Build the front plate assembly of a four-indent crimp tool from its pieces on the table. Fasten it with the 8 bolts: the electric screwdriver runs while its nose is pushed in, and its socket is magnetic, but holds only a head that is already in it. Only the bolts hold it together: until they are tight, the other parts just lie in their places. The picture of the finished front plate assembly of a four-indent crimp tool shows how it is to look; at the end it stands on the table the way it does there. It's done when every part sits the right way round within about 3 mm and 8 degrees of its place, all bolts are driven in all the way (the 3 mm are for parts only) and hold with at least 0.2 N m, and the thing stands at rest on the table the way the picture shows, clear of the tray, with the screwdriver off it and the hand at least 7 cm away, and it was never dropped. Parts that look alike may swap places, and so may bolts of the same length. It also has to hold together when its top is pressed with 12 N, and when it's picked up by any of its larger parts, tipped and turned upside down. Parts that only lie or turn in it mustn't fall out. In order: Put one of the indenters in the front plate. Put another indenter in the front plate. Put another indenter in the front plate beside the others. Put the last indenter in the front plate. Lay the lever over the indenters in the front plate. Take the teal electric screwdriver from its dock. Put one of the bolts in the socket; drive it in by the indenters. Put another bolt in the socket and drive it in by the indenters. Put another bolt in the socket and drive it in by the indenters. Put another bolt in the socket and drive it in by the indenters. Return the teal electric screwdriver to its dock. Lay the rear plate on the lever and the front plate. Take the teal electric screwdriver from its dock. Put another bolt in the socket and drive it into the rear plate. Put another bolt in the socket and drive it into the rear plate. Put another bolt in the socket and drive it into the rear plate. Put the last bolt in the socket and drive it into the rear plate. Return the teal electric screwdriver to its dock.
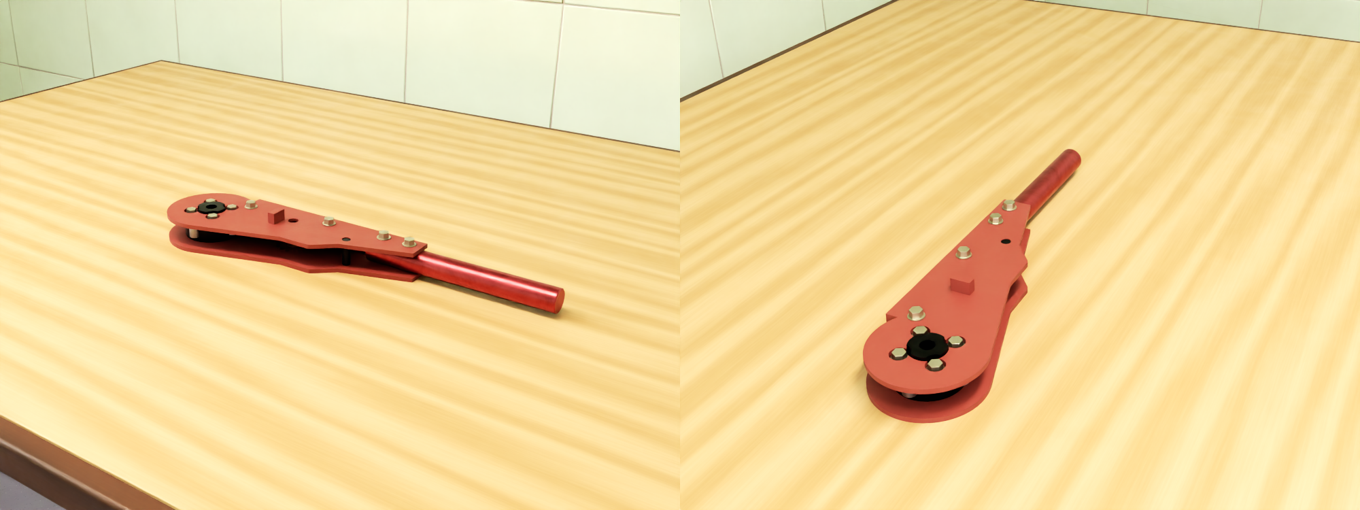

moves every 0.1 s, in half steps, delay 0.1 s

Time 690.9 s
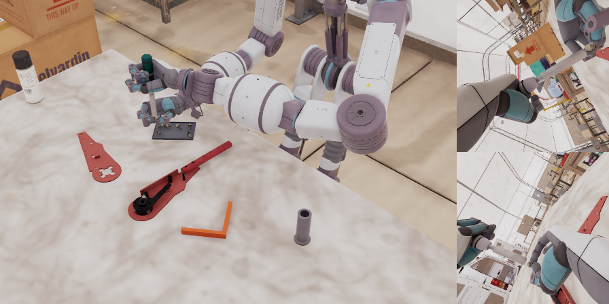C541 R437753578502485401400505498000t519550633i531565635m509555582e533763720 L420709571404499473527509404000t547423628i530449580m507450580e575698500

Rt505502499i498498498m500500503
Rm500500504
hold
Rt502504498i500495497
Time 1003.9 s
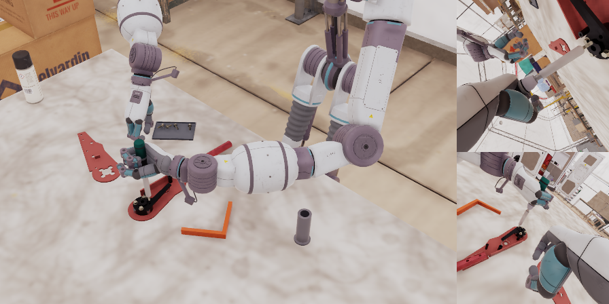C541 R426769580500600499464499407006t524540633i526577635m509555592e423672711 L415745521404497472528505404000t548423628i531448580m507450580e584743533

hold
hold
Li500493494
hold
Lm500500499
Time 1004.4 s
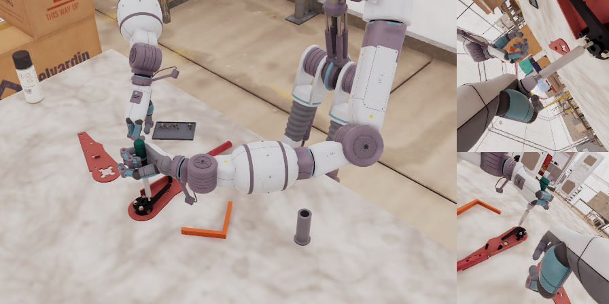C541 R426769580500600499464499407006t524540633i526577635m509555592e423672711 L415745521404497472528505404000t547423628i530448580m508450581e584743533

hold
Lm499500499
hold
hold
hold
Lm500500499
hold
hold
hold
hold
Lm501499499
hold
hold
hold
Lm500500499
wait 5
Li502493494
hold
hold
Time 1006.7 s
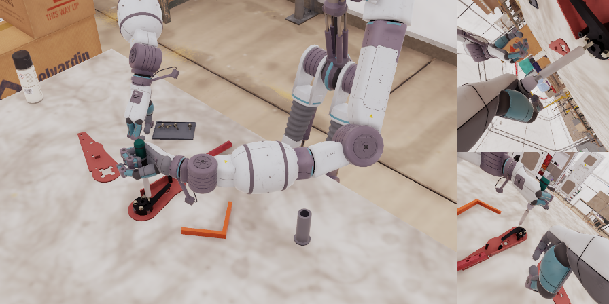C541 R426769580500600499464499407006t524540633i526577635m509555592e423672711 L415745521404497472528505404000t547423628i531448580m508450580e584743533

Li501493494
Lm499500499
hold
Li500493494
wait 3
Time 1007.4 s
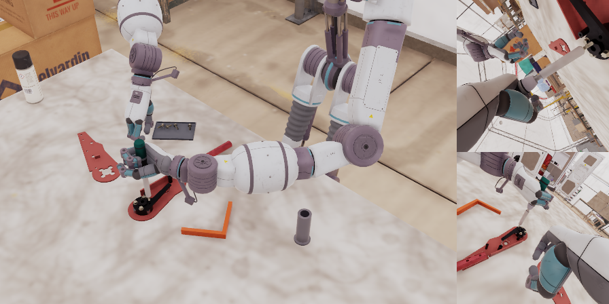C541 R426769580500600499464499407006t524540633i526577635m509555592e423672711 L415745521404497472528505404000t547423628i530448580m508450580e584743533

hold
Lm501499499
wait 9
Li501493494
hold
Lm499500499
hold
hold
hold
hold
hold
Lm501500500
hold
hold
hold
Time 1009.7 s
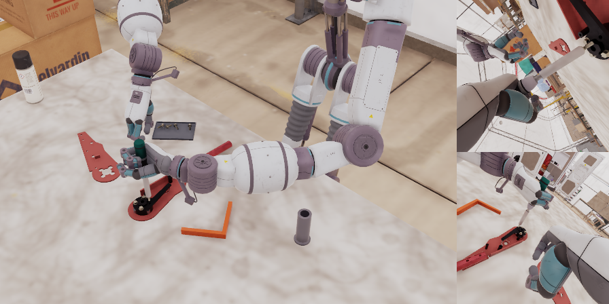C541 R426769580500600499464499407006t524540633i526577635m509555592e423672711 L415745521404497472528505404000t547423628i530448580m508450580e584743533

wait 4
Lm500499499
hold
Li502493493
hold
hold
Lm499500499
hold
Li500493494
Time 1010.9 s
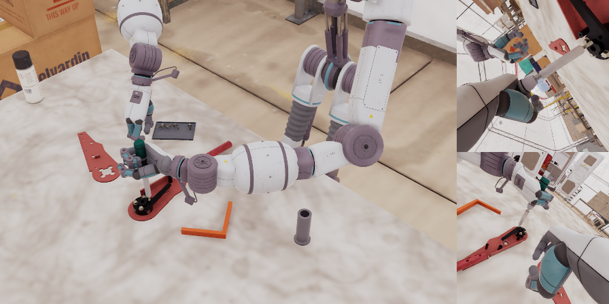C541 R426769580500600499464499407006t524540633i526577635m509555592e423672711 L415745521404497472528505404000t548423628i531448580m507450580e584743533

hold
hold
hold
hold
Lm501500499
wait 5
Lm500499499
hold
hold
hold
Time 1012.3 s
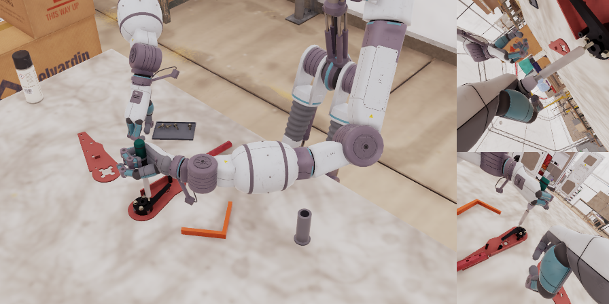C541 R426769580500600499464499407006t524540633i526577635m509555592e423672711 L415745521404497472528505404000t547423628i530448580m508450580e584743533

hold
hold
hold
hold
Lm499500499
hold
hold
hold
hold
hold
Lm501500499
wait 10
Lm500499500
L501500502
L499504503
L499508503m499500499
L499510503
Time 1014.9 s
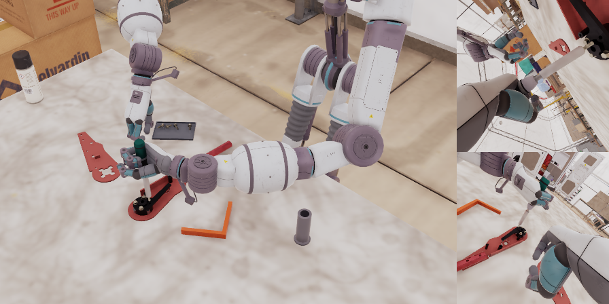C541 R426769580500600499464499407006t524540633i526577635m509555592e423672711 L415746521404497472528505404000t547423628i530448580m508450581e584743534

L499510503
L499510503
L500506500
L502504499
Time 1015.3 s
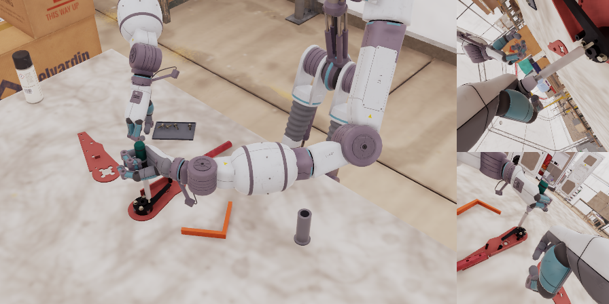C541 R426769580500600499464499407006t524540633i526577635m509555592e423672711 L415748521404497472528505404000t547423628i530448580m507450580e584744535

Lm501500499
L500502500
hold
L500502500
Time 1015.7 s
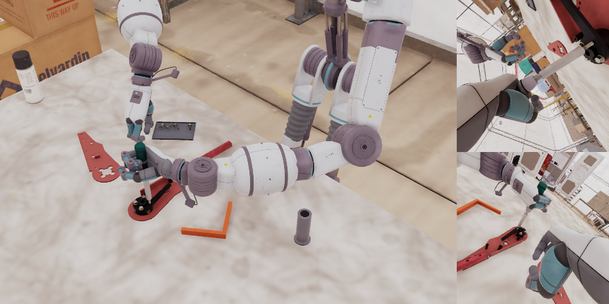C541 R426769580500600499464499407006t524540633i526577635m509555592e423672711 L415748521404497472528505404000t547423628i530448580m508450580e584744535

hold
hold
hold
L500500500i502493494
hold
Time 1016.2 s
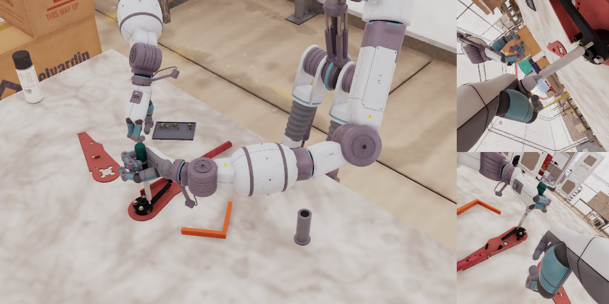C541 R426769580500600499464499407006t524540633i526577635m509555592e423672711 L415749521404497472528505404000t547423628i530448580m508450580e584744535

L501500502
L501500502
L500502500i500493494
hold
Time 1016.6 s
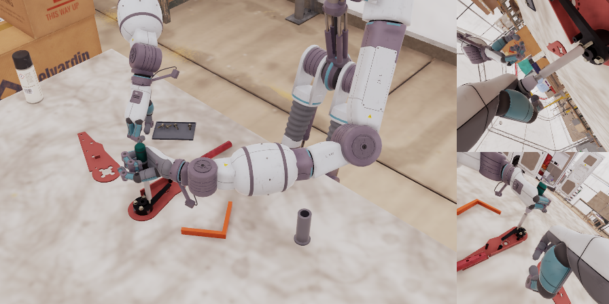C541 R426769580500600499464499407006t524540633i526577635m509555592e423672711 L415749521404497472528505404000t548423628i531448580m508450580e584744535

L500504500m499499499
hold
L500500500
hold
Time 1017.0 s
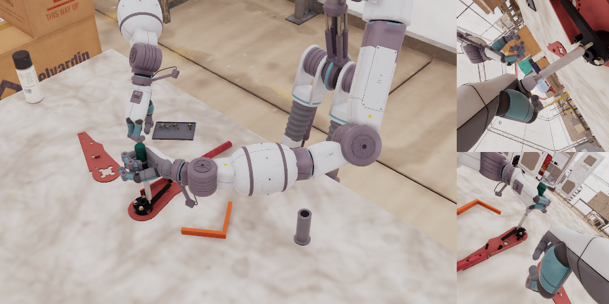C541 R426769580500600499464499407006t524540633i526577635m509555592e423672711 L415749521404498472528505404000t547423628i530448580m507450580e584744535

Lm500500499
hold
hold
hold
Lm501500499
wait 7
Lm500499500
hold
hold
Li501493493
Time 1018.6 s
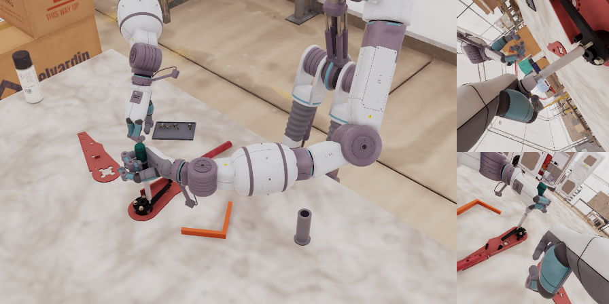C541 R426769580500600499464499407006t524540633i526577635m509555592e423672711 L415749521404498472528505404000t547423628i530448580m507450580e584744535

hold
Lm499500499
hold
hold
hold
hold
hold
hold
Lm501500499
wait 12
Lm499499499
hold
hold
hold
Li501493494
hold
hold
Lm501500499
hold
hold
hold
hold
hold
hold
hold
hold
hold
hold
hold
Lm499499499
hold
hold
hold
hold
hold
Lm501500500
hold
hold
hold
hold
hold
Lm500499499
hold
hold
hold
hold
Lm499500499
hold
hold
Li501493493
hold
hold
hold
Lm501500499
hold
hold
hold
hold
hold
hold
hold
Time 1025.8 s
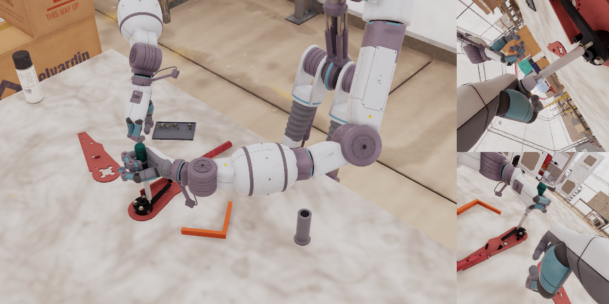C541 R426769580500600499464499407006t524540633i526577635m509555592e423672711 L415749521404498472528505404000t547423628i530448580m507450580e584744535

hold
hold
hold
Lm499499499
hold
hold
hold
Li500493494
hold
hold
Lm501500499
hold
hold
Li501493494
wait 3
Li502493494
hold
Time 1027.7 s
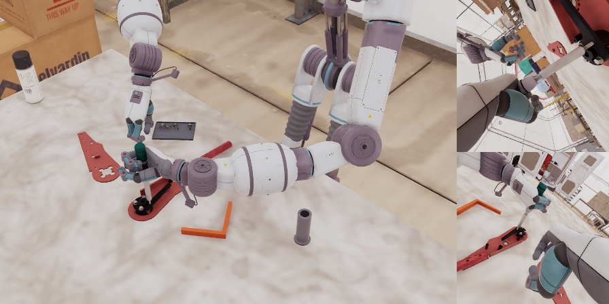C541 R426769580500600499464499407006t524540633i526577635m509555592e423672711 L415749521404498472528505404000t547423628i530448580m508450580e584744535

hold
L500500500
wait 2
Lm499500500
hold
Li500493493
hold
L500498500
L500496500
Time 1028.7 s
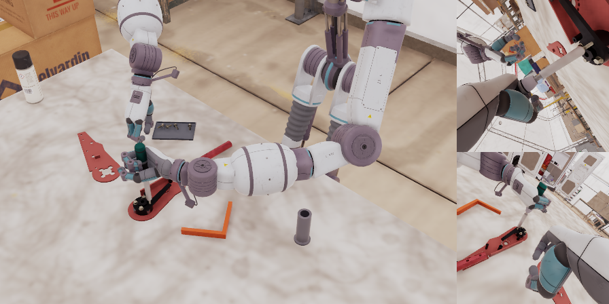C541 R426769580500600499464499407006t524540633i526577635m509555592e423672711 L415749521404498472528505404000t547423628i530448580m507450580e584744535

L499494498
Lm501499499
L501496497
L502500499
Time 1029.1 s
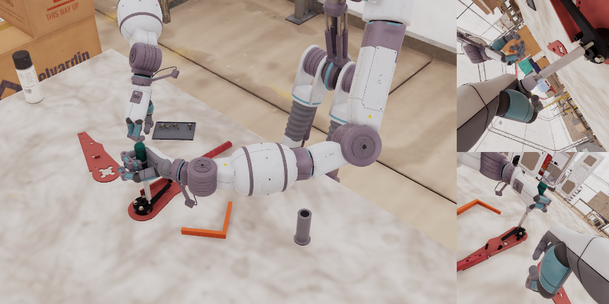C541 R426769580500600499464499407006t524540633i526577635m509555592e423672711 L415748521404497472528505404000t547423628i530448580m508450580e584744535

Lm500500499
L500502500
Li501493494
L498502501
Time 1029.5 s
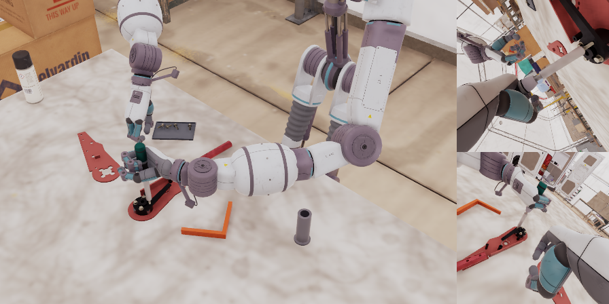C541 R426769580500600499464499407006t524540633i526577635m509555592e423672711 L415749521404497472528505404000t547423628i530448580m508450580e584744535

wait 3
L500500500
hold
hold
L500500500i502493493
L499502498
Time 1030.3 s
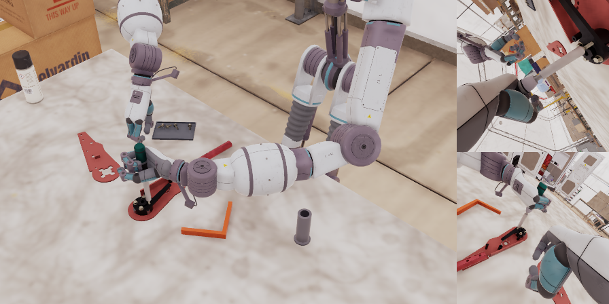C541 R426769580500600499464499407006t524540633i526577635m509555592e423672711 L415749521404497472528505404000t547423628i530448580m508450580e583744535

hold
L500504500
hold
L500500500i501493494
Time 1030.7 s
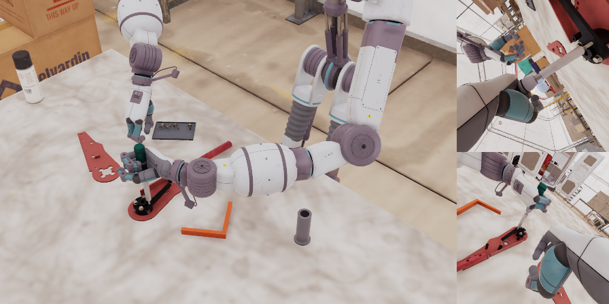C541 R426769580500600499464499407006t524540633i526577635m509555592e423672711 L415749521404498472528505404000t547423628i531448580m508450580e583744535

hold
Li500493494
hold
hold
hold
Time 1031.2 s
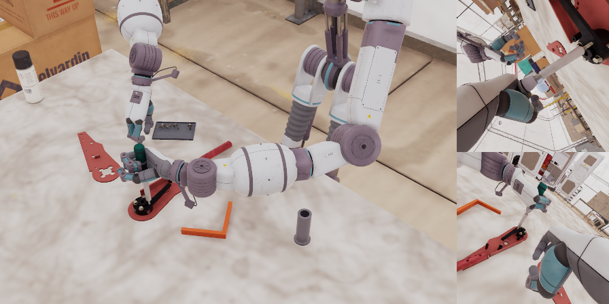C541 R426769580500600499464499407006t524540633i526577635m509555592e423672711 L415749521404498472528505404000t547423628i530448580m508450580e583744535

hold
hold
hold
hold
hold
Lm499500499
hold
hold
hold
hold
Lm501500499
hold
hold
hold
Li501493493
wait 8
Lm500499499
hold
Li502493494
hold
hold
hold
Li501493494
hold
Li500493494
Lm499500499
hold
hold
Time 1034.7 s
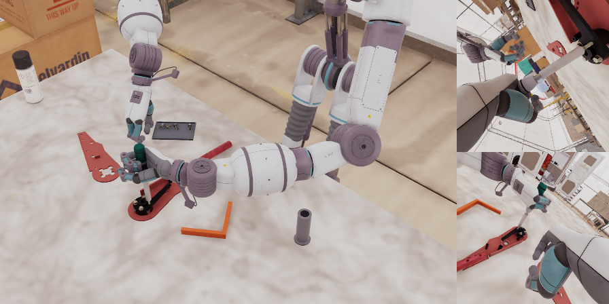C541 R426769580500600499464499407006t524540633i526577635m509555592e423672711 L415749521404498472528505404000t547423628i530448580m507450580e583744535

hold
hold
hold
Lm501500499
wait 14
Lm500499500
hold
Li502493493
hold
hold
Lm499500499
hold
Li501493493
Lm500500499
Li500493494
hold
hold
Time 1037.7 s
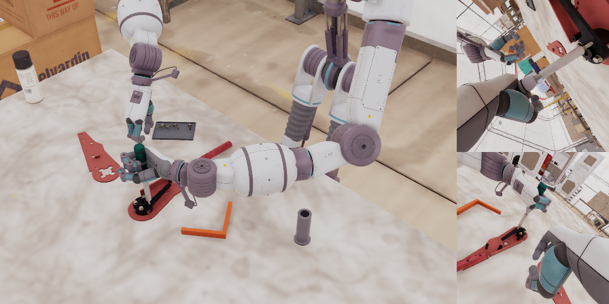C541 R426769580500600499464499407006t524540633i526577635m509555592e423672711 L415749521404498472528505404000t547423628i530448580m507450580e583744535

hold
Lm501500499
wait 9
Lm499499499
hold
hold
Li501493493m500500499
hold
hold
hold
hold
hold
hold
hold
Lm501500499
hold
hold
hold
hold
hold
hold
hold
Lm499500499
hold
hold
Li502493494
hold
Lm500499499
hold
Li501493494
hold
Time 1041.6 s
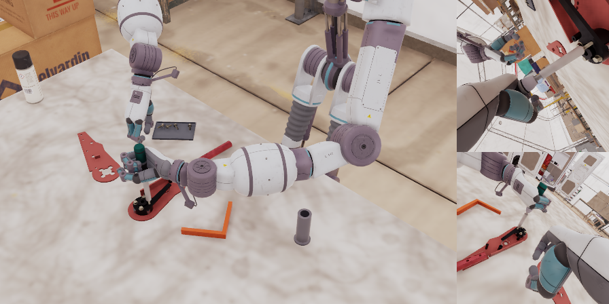C541 R426769580500600499464499407006t524540633i526577635m509555592e423672711 L415749521404498472528505404000t547423628i530448580m507450580e583744535

Li500493494
Lm501500499
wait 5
L501498502
hold
L500496500
L502494499m499499500
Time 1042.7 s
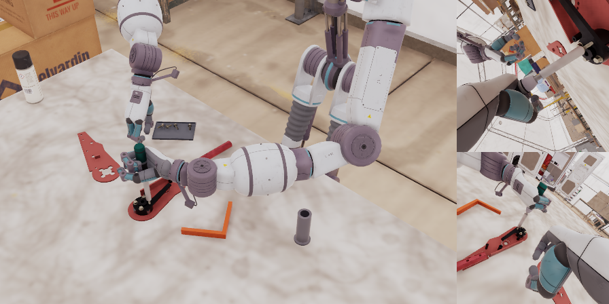C541 R426769580500600499464499407006t524540633i526577635m509555592e423672711 L415749521404498472528505404000t547423628i530448580m508450580e583744535

hold
hold
Lm500500499
L500502500
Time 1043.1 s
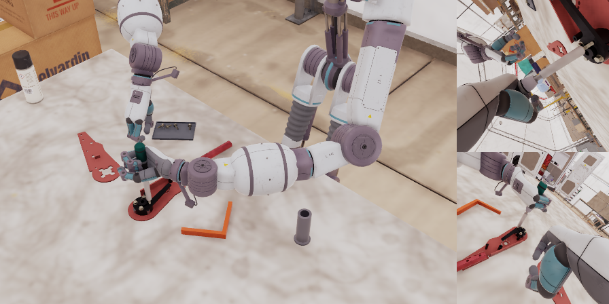C541 R426769580500600499464499407006t524540633i526577635m509555592e423672711 L415748521404497472528505404000t547423628i530448580m507450581e584744535

hold
L501502502
hold
L500502500i501493493
hold
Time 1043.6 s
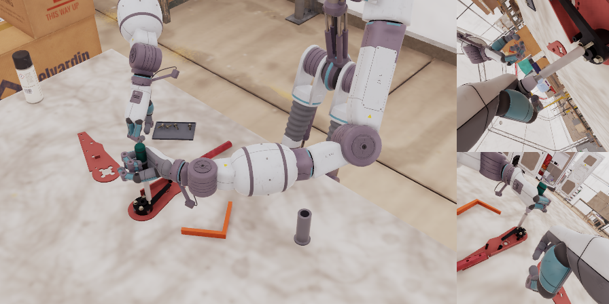C541 R426769580500600499464499407006t524540633i526577635m509555592e423672711 L415749521404497472528505404000t547423628i530448580m507450580e584744535

hold
L502500499
Lm501500499
hold
L500500500
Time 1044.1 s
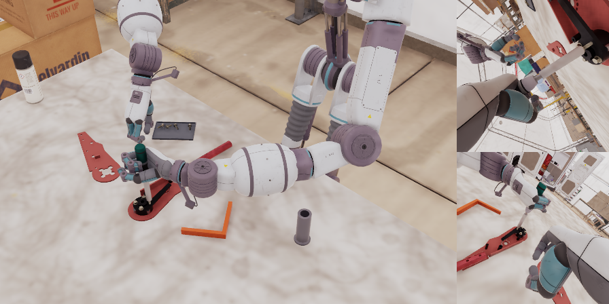C541 R426769580500600499464499407006t524540633i526577635m509555592e423672711 L415749521404497472528505404000t547423628i530448580m508450580e584744535

hold
L498502501
hold
L501502502
L501502502m499500499
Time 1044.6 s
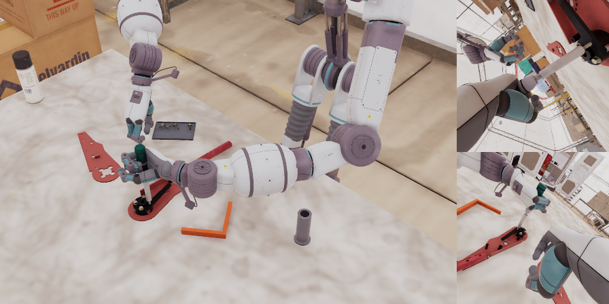C541 R426769580500600499464499407006t524540633i526577635m509555592e423672711 L415750521404497472528505404000t547423628i530448580m508450580e583745536

L500504500
L500504500
L500506500
L501506502
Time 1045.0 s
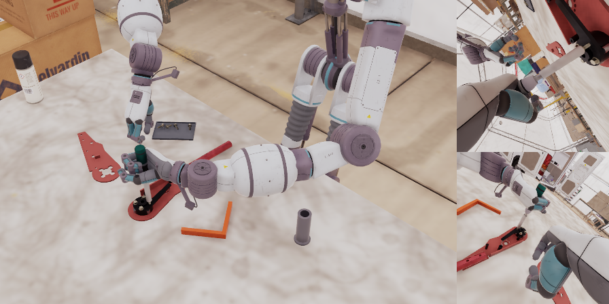C541 R426769580500600499464499407006t524540633i526577635m509555592e423672711 L415751521404497472528505404000t547423628i530448580m507450580e583745536

L501506502
L500506500
hold
hold
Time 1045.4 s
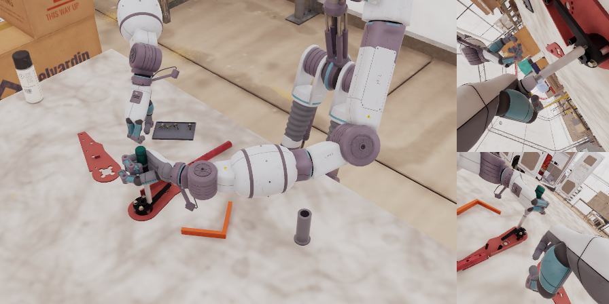C541 R426769580500600499464499407006t524540633i526577635m509555592e423672711 L415752521404497472528505404000t547423628i530448580m507450580e583745537

L500502500
L502502499m501500499
hold
L500504500
hold
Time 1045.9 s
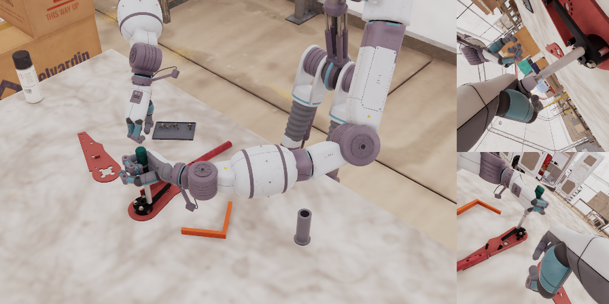C541 R426769580500600499464499407006t524540633i526577635m509555592e423672711 L415752521404498472528505404000t547423628i530448580m508450580e583745537

L500500500m500499499
hold
hold
hold
hold
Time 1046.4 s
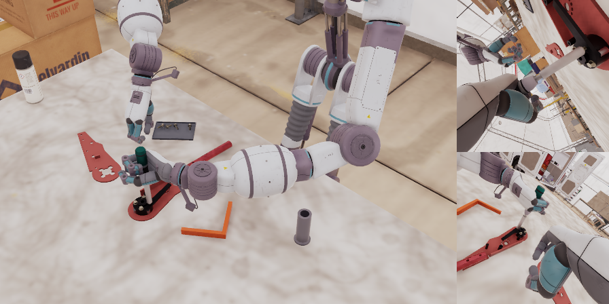C541 R426769580500600499464499407006t524540633i526577635m509555592e423672711 L415752521404498472528505404000t547423628i530448580m508450580e583745536

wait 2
Lm499500499
hold
L500504500501500502500
L500506500499500503500
L500508500499500503500i502493494
L499508498
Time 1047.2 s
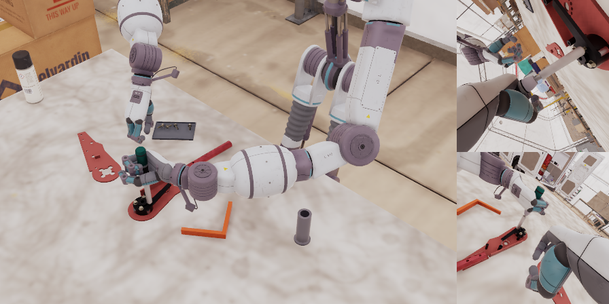C541 R426769580500600499464499407006t524540633i526577635m509555592e423672711 L415752521404497472528505404000t547423628i530448580m507450580e583746537

L500510500499500503500
L500510500i501493494m501500500
hold
hold
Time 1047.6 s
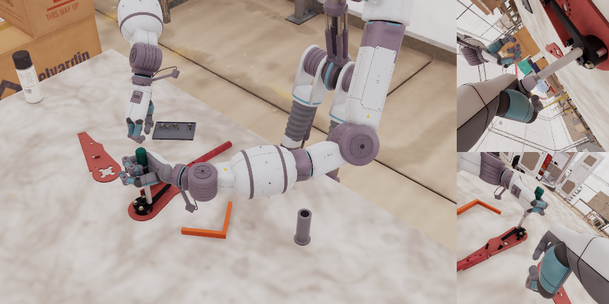C541 R426769580500600499464499407006t524540633i526577635m509555592e423672711 L415753521404497472528505404000t547423628i530448580m507450580e583746538

L500508500
hold
hold
hold
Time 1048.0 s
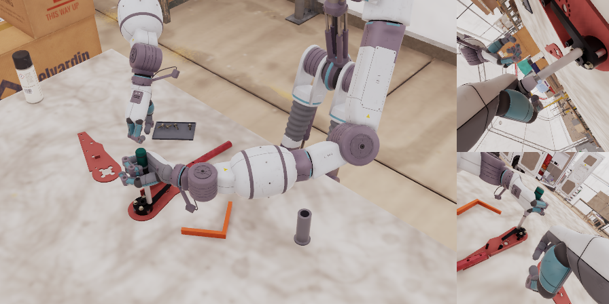C541 R426769580500600499464499407006t524540633i526577635m509555592e423672711 L415753521404498472528505404000t547423628i530448580m508450580e583746537

Lm500499499
L500508500
hold
hold
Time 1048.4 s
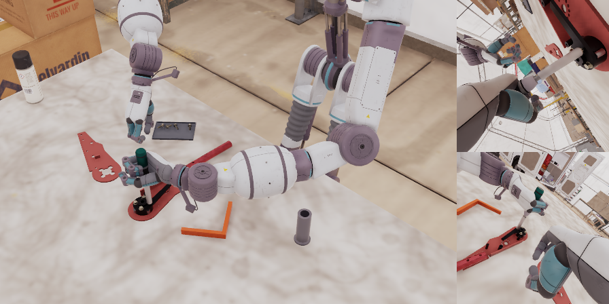C541 R426769580500600499464499407006t524540633i526577635m509555592e423672711 L415754521404497472528505404000t547423628i530448580m508450580e583746538

Lm499500499
Li500493494
L500508500
hold
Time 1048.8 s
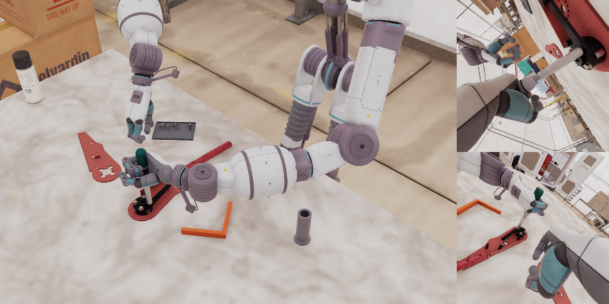C541 R426769580500600499464499407006t524540633i526577635m509555592e423672711 L415754521404497472528505404000t547423628i530448580m507450580e583746538

hold
hold
Lm501500499
L499506498
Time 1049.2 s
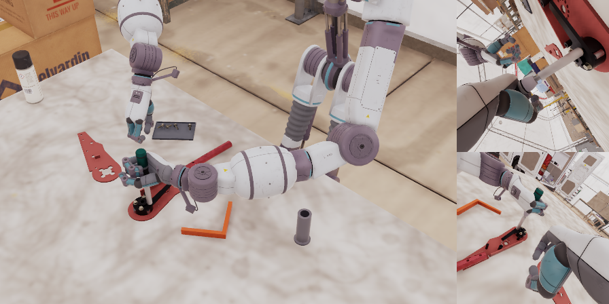C541 R426769580500600499464499407006t524540633i526577635m509555592e423672711 L415754521404497472528505404000t547423628i529448580m507450580e583746538

Li502493494
L500506500
L500508500
hold
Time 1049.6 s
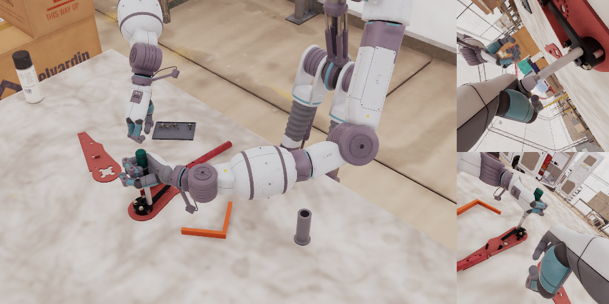C541 R426769580500600499464499407006t524540633i526577635m509555592e423672711 L415754521404497472528505404000t547423628i530448580m508450580e582746538

hold
hold
L503508501i501493494
hold
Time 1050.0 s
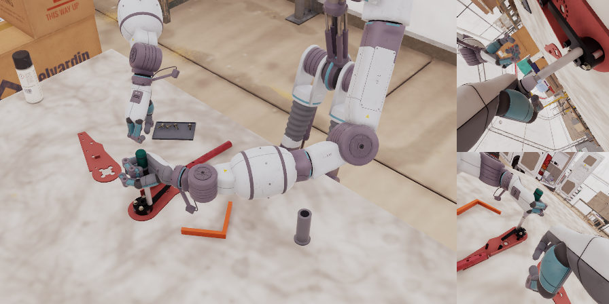C541 R426769580500600499464499407006t524540633i526577635m509555592e423672711 L415755521404497472528505404000t547423628i530448580m508450580e583746538

hold
L501508502
Lm499500499
hold
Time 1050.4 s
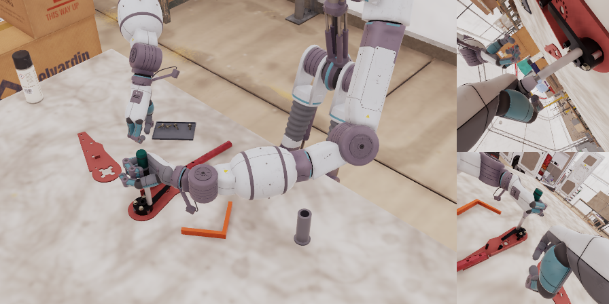C541 R426769580500600499464499407006t524540633i526577635m509555592e423672711 L415755521404497472528505404000t547423628i530448580m508450580e583746538

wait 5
Lm501499499
L500504500
L500500500i500493493
L500498500499500503500
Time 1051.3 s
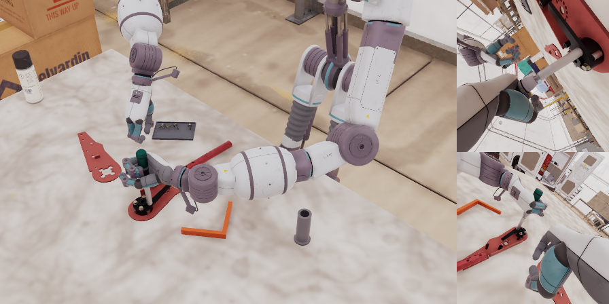C541 R426769580500600499464499407006t524540633i526577635m509555592e423672711 L415754521404497472528505404000t547423628i530448580m508450580e583746538

L502498499500500500500m500500499
hold
L500500500i501493493
L499502503499502503500
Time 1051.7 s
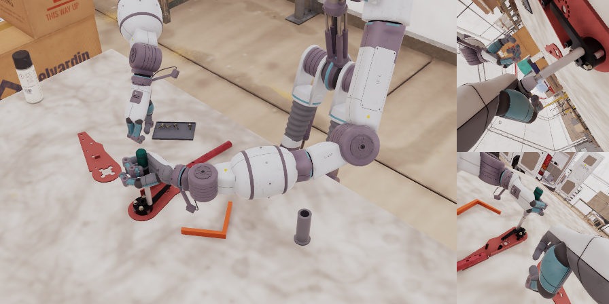C541 R426769580500600499464499407006t524540633i526577635m509555592e423672711 L415754521404498472528505404000t547423628i529448580m508450580e583746537

L500506500
L500510500499500503500
L500512500
hold
